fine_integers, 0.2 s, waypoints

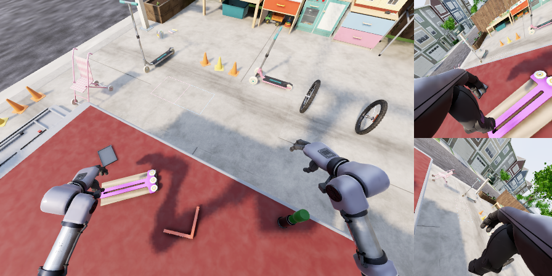R 509 -359 1027, 25 0 -97, 91 35 24, 72, tips 15 3 124, 24 90 126, 5 90 125, -11 40 66, -27 38 59. L 462 448 904, 7 2 -100, -98 -17 -7, 55, tips 15 -11 124, 24 -82 125, 5 -82 125, -14 -82 121, -36 -83 109. Base. Head 0 58. Camera 229 0 1627, 53 0 -85, 0 -100 0
50890,-35900,102679,16676,24023,2161,7184,1458,343,12437,2444,9015,12553,500,9039,12529,-1129,3984,6587,-2706,3768,5913,46231,44786,90373,-23616,19790,-634,5547,1485,-1142,12436,2367,-8190,12527,500,-8188,12488,-1396,-8248,12135,-3558,-8287,10949,0,0,0,-14,10121

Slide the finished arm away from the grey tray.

50914,-35902,102710,16676,24024,2164,7188,1467,337,12437,2463,9057,12547,500,9011,12528,-1134,3977,6575,-2725,3771,5903,47480,42529,93586,-21939,20984,-1137,5603,1496,-1139,12437,2402,-8205,12529,500,-8191,12483,-1359,-8256,12131,-3499,-8228,10945,-19,-15,1,13,10125
